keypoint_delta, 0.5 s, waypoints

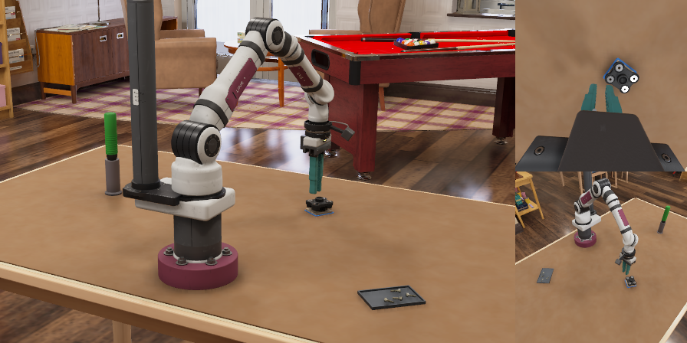R 153 621 1953, -1 100 1, 52 0 86, 14. Camera 701, 0 28 96, 100 -1 0

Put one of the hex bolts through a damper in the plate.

R520485403487500513513501483
